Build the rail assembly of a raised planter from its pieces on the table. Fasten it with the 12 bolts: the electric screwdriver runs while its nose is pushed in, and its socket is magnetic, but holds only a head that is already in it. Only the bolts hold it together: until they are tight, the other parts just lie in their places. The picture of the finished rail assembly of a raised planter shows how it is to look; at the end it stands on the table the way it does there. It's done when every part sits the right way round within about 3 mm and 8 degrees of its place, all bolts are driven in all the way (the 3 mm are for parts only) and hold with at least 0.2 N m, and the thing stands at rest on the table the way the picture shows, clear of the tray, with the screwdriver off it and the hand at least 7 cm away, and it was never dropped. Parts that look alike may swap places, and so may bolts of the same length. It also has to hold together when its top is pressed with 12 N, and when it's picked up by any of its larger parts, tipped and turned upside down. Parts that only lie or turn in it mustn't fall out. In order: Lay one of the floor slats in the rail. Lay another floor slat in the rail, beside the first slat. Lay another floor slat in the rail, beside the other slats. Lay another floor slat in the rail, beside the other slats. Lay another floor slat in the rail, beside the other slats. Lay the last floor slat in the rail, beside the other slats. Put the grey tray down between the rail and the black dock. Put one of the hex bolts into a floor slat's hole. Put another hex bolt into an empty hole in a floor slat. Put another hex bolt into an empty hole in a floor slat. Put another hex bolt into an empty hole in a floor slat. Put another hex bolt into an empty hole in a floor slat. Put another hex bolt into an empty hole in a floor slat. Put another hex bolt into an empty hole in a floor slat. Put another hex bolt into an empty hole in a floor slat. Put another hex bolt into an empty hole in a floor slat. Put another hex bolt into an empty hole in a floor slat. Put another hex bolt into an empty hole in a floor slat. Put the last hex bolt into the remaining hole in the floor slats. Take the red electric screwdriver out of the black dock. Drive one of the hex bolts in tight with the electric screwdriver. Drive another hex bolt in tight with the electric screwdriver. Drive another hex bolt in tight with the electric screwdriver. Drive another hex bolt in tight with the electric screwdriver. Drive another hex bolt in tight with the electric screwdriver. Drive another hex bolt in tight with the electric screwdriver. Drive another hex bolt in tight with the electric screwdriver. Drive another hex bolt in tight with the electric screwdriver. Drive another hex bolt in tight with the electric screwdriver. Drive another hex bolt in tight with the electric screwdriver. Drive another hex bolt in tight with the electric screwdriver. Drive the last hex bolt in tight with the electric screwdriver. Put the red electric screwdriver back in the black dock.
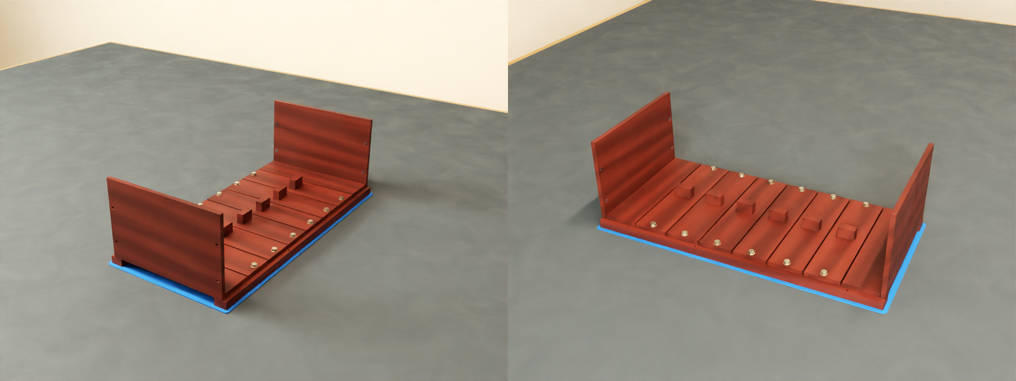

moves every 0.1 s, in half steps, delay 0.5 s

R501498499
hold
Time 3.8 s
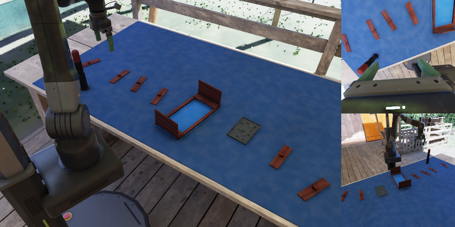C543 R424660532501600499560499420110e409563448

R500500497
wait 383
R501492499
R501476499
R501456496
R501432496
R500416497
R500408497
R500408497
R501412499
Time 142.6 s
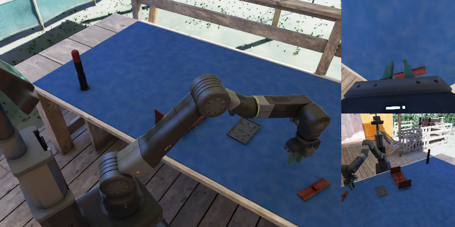C543 R614723411499600499595501531026e526637411

hold
R499498499501500499500
hold
hold
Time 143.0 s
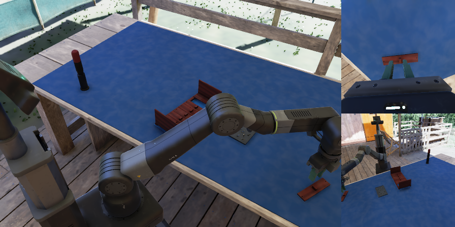C543 R627725396499600499589501546026e536650404

hold
hold
R497498500
hold
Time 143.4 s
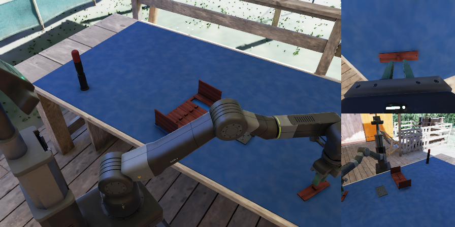C543 R629727394500600499587501549026e538653403

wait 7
R497508500
R499524501
R499534501
R499538501
R497532500
R500522500
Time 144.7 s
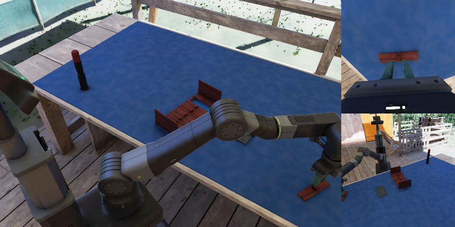C543 R629727394500600499587501548026e538653403

R499510499
R497504500
hold
R499498501500500500474
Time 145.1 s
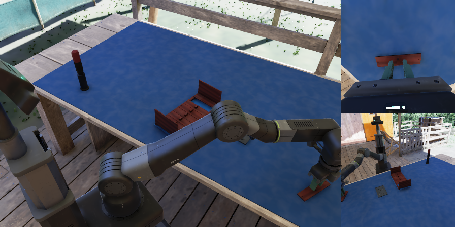C543 R629735394500600499587501549026e539655403

hold
R497498500
hold
hold
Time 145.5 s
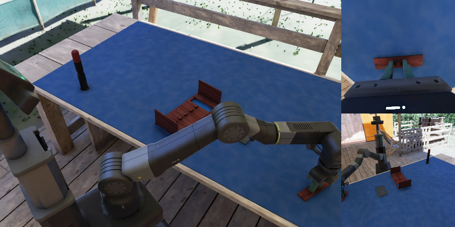C543 R629738394500600499587501549026e540656403

hold
hold
hold
hold
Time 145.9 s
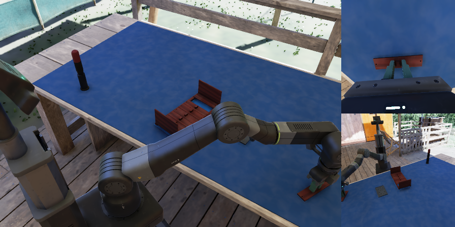C543 R629738394500600499587501549009e540656403

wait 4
R494486506501498499500
R486470514501494499500
R470462535500486500500
R450468561500474500500
R438478579500466500500
R430486585500464500500
R430490585500462500500
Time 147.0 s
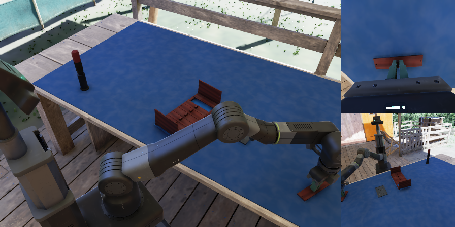C543 R629737395500600499587500549007e540655403

R430492585500462500500
R431494586500464500500
R431494586500464500500
R430492585501462501500
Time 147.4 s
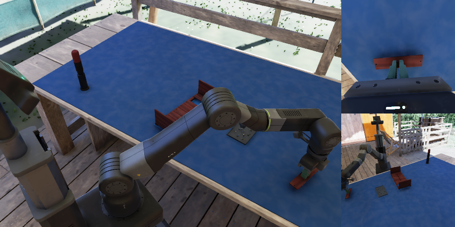C543 R620731407500600499577500564007e531644409

R430492585501462501500
R430492585500464500500
R430494585500464500500
R430496585501462501500
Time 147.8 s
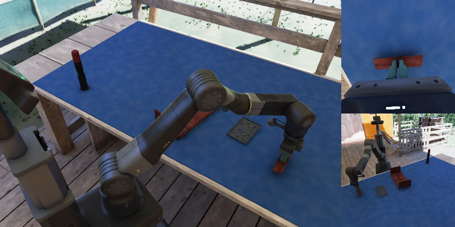C543 R605730425501600499556500583007e520633417

R433494585503462500500
R433494585501464499500
R431494586500464500500
R431496586501462501500
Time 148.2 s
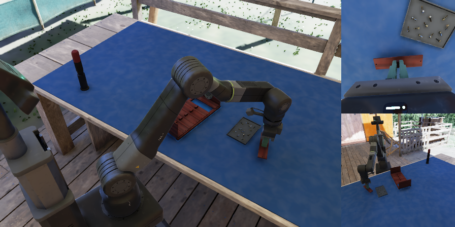C543 R590728444501600499531500595007e510627425

R433496585501462501500
R431494584500464500500
R433492585500464500500
R433492585503464500500
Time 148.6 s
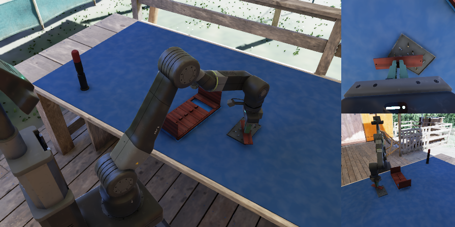C543 R576728463501600500503500600007e501623432

R431494584503462500500
R433494582501462501500
R434496581500464500500
R439504575500468500500
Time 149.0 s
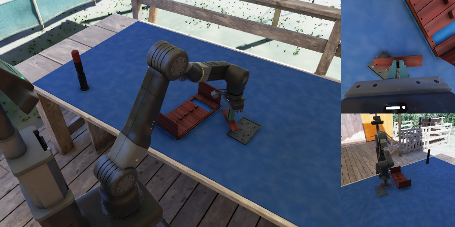C543 R561727482501600500474500597007e493622439

R446516565501472501500
R461526546501480501500
R479530525503490500500
R492524509501496499500
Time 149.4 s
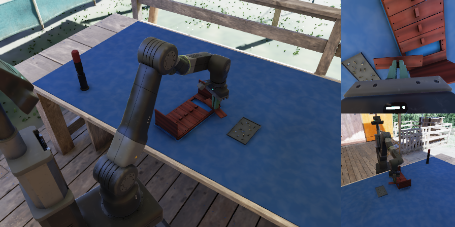C543 R546726501500600501448500586007e485622447

R497510500500498500500
hold
hold
hold
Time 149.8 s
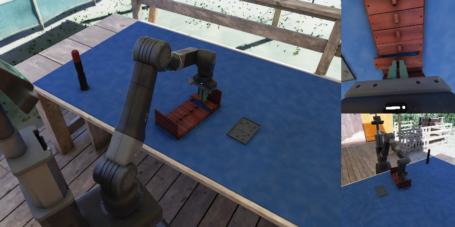C543 R535729516500600500432500573007e481625454

hold
hold
hold
hold
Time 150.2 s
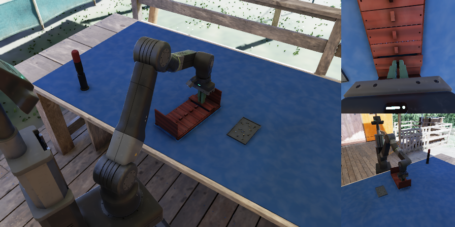C543 R534732517500600501430500571007e481627456

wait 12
R500502497
R500506497
R498508496
R498508496
R500510497499500499500
R499510499
R499506499
hold
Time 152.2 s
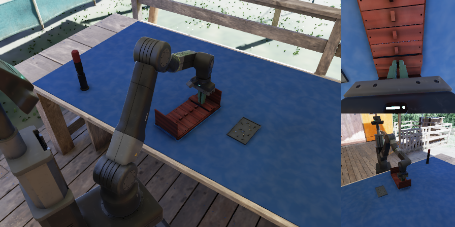C543 R534733517500600501430500571007e481627456

hold
hold
hold
hold
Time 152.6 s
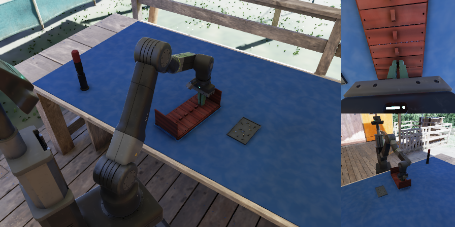C543 R534735517501600500430501571007e481628457

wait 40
R499502499500500500519
hold
hold
hold
hold
R499486499
R499468499
R500450497
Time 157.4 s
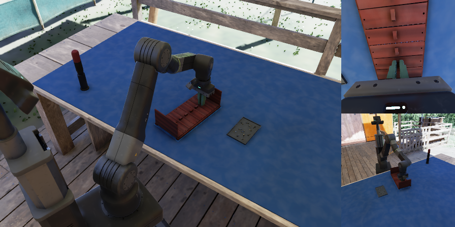C543 R534736517501600500430501571019e481628457

R500438497
R500442497
R500458497
R500476497
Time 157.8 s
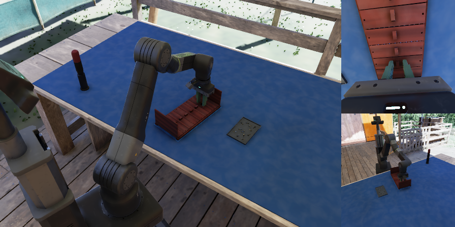C543 R534734517501600500430501571026e481627457

R500490497
hold
hold
hold
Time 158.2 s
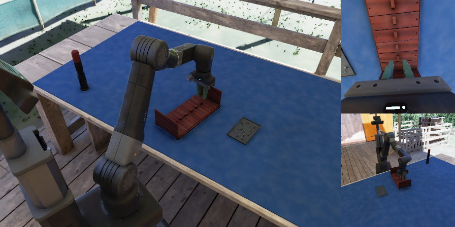C543 R534723516501600500430501571026e479624453

B499503500
B495513500
B490528500
B486541500
B483549500
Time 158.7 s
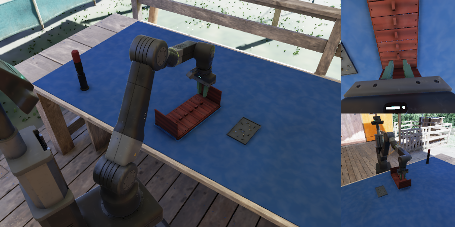C543 R534720516501600500430501571026e479623452

B481553500
B481554500
B483549500
B486541500
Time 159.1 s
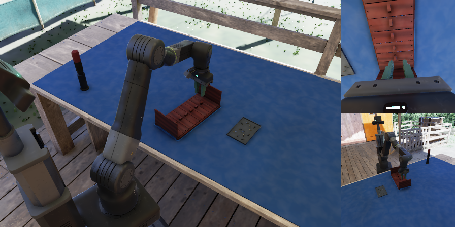C543 R529720519501600500430500571026e473623455

B489529500
B494515500
hold
hold
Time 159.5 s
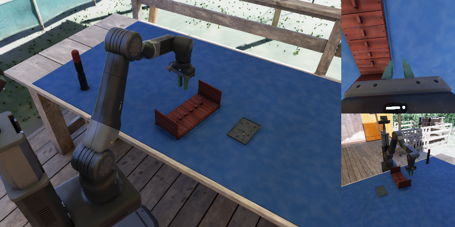C543 R509720533501600500430501571026e454623469

hold
hold
hold
R499498499
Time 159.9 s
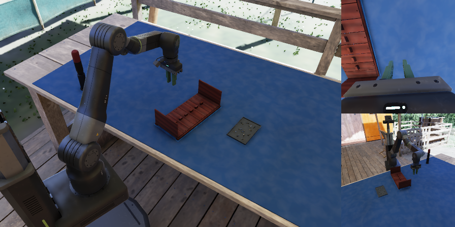C543 R497721541501600500430501571026e442623477

hold
hold
hold
hold
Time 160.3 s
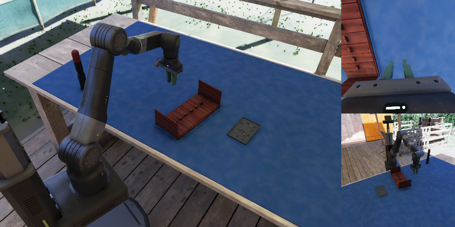C543 R498721541501600500430501571026e442623477

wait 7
R503486494500504500500
R508468491500508500500
R519460483500520500500
R533464471500536500500
R542476462500546500500
R544488459500550500500
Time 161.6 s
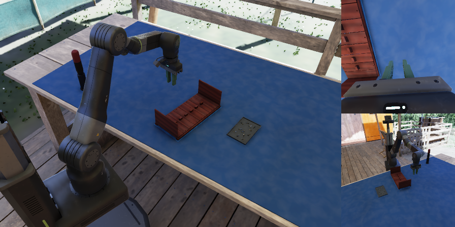C543 R497720541501600500430501572026e442623477

R546496458500550500500
R546496458500550500540
R547496459500550500540
R547496459500550500540
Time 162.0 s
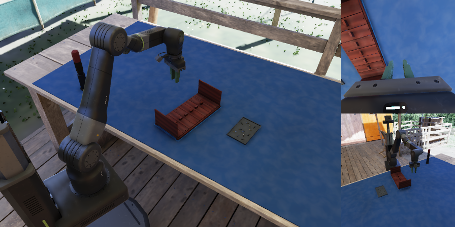C543 R503713536501600500446501584026e443621473

R547496459500550500540
R546496458499550499540
R546496458499550499540
R547496459500550500540
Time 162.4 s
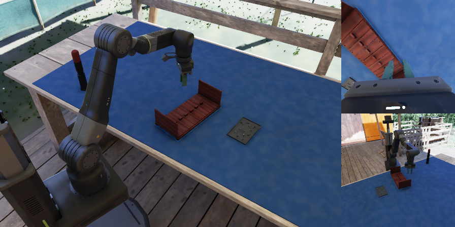C543 R513712528501600500482500598026e447621470

R547494459500550500532
R547496459500550500500
R549496458500550500500
R551496458500550500500
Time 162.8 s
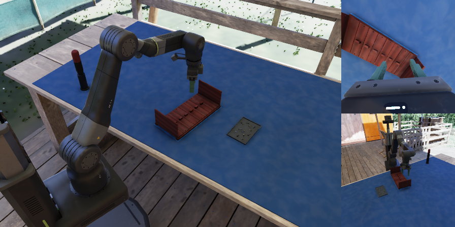C543 R524712519501600499520501598067e452622467

R551496458499550499500
R550496456499550499500
R550496456500550500500
R551496455500550500500
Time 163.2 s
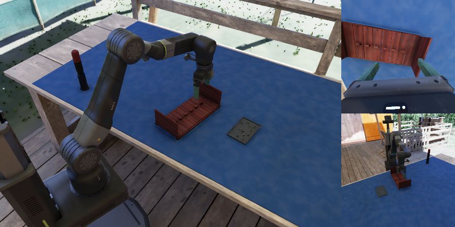C543 R534711510500600499555500583110e458623464

R551494455500548500500
R553494454500548500500
R554494452499550499500
R554496452499550499500
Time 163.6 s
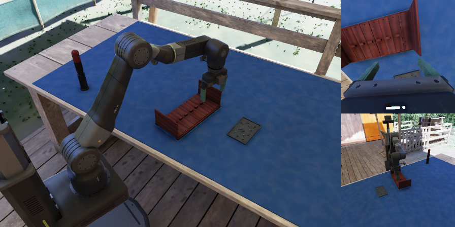C543 R546710501500600499583500556110e464626462

R553496454500550500500
R554496455500550500500
R550500456500550500500
R546506461500548500500
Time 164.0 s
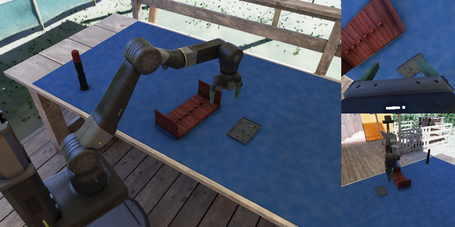C543 R557709491500600499598500522110e472630459

R539516465499544499500
R529528472500540497500
R521538481501538499500
R514546488500536500500
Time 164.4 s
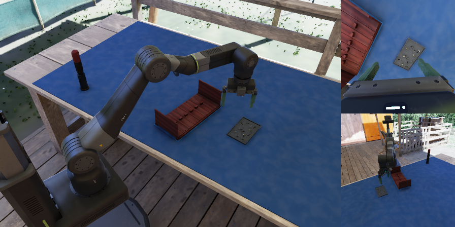C543 R570709481500600499599500483110e480636456

R507550493500528500500
R501542496499520499500
R499526499499514499500
R499510501
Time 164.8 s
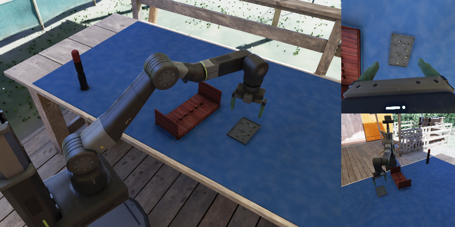C543 R577714474500600499588500452110e487642453

hold
hold
R497498500
hold
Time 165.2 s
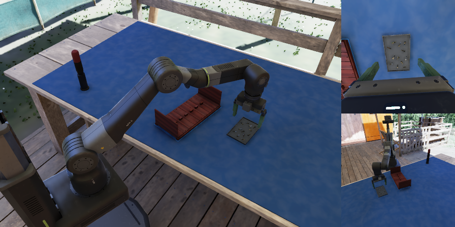C543 R579724472500600498576499436110e490646453

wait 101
R499500499
R497510500
R497524500
R497536503
R496542502501500501500
R497540500
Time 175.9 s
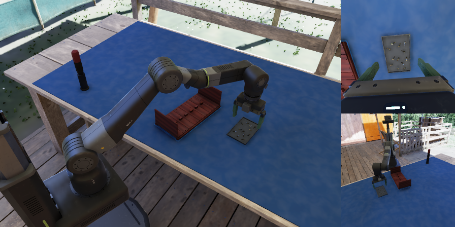C543 R579725472500600498576499435110e491646454

R499536499
R497528500
R497520500
hold
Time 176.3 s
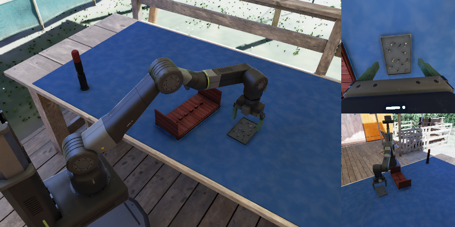C543 R579730473500600498576499435110e491647454

hold
R497498500500500500460
R497498500500500500460
R497498500500500500460
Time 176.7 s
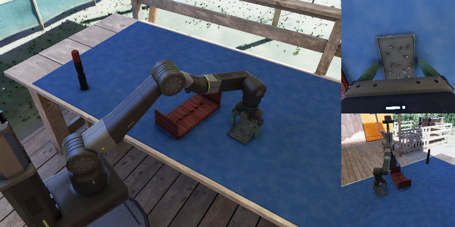C543 R579738473499600499576500435110e493650454

hold
R497498500501500499460
R497498500499500499490
R497498500499500499490
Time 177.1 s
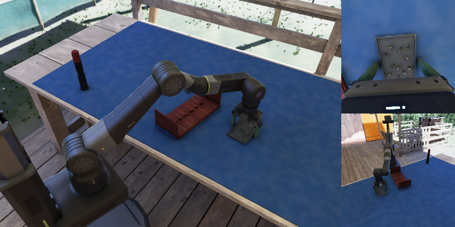C543 R579739473499600499576500435110e493650455

R497498500500500500490
hold
hold
hold
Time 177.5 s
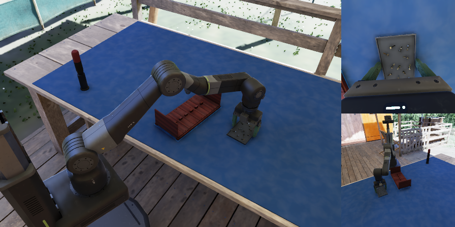C543 R579739473499600499576500435096e493650455

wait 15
R497492500
R497478500
R496456502
R493434502
R486416503
R478410506
R465412511
R447424513499502499500
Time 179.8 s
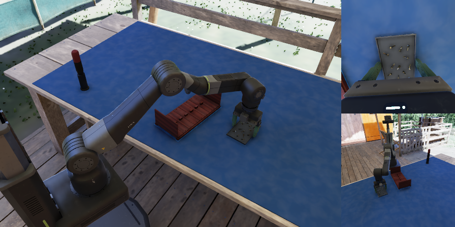C543 R579739473499600499576500435096e493650455

R431436517
R421448522500502500500
R414462523
R410476525500502500500
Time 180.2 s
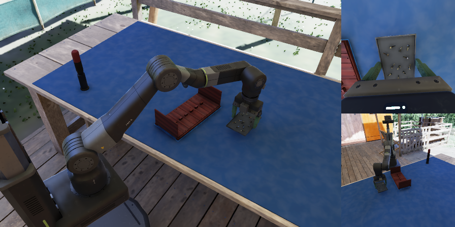C543 R576723473499600499576500435096e488643453

R409484523500504500500
R406490523
R406492523501502501500
R406492523500502500500
